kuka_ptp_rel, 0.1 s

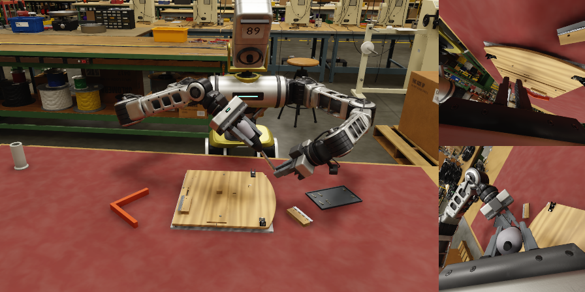R joints 88 42 -66 109 -86 58 -143, 472 -18 219, 33 73 -59, 60 -65 -46, 33. L joints 91 29 -89 65 -40 91 -69, 471 66 108, -45 -62 -65, 89 -38 -26, 14. Torso joints 241. Base. Camera 1408 -137 628, -91 2 -42, 2 100 0

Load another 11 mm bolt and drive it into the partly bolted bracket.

R: GRIP(23.5)
L: PTP_REL {A1 0.11, A2 0.24, A3 0.12, A4 -1.03, A5 -0.01, A6 1.09, A7 -0.67}
